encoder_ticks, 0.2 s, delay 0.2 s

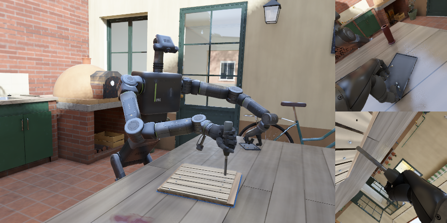R joints 51 17 -50 81 -22 -52 -27, 709 -155 937, 76 -65 -9, 63 76 -15, 0, tips 35 63 103, 20 37 70, 5 35 70, -9 31 65, -21 29 63. L joints 82 47 -104 58 100 -105 -152, 427 453 783, -4 21 -98, 97 24 1, 22, tips 16 -21 107, 17 -72 108, 6 -43 74, -10 -40 66, -21 -39 60. Torso joints 262. Base. Camera 1284 -922 1198, -77 62 -14, 62 78 3
2633,2246,1475,2971,1797,1459,1739,0,35,63,103,20,37,70,5,35,70,-9,31,65,-21,29,63,2984,2588,869,2705,3189,854,315,22,16,-21,107,17,-72,108,6,-43,74,-10,-40,66,-21,-39,60,262,0,0,2048

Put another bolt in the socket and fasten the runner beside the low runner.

2634,2246,1476,2972,1803,1457,1737,0,35,65,101,21,46,55,4,42,57,-10,43,53,-22,41,48,2988,2591,867,2751,3189,833,339,8,17,-30,107,18,-62,108,6,-43,74,-10,-40,66,-21,-39,59,262,0,0,2048
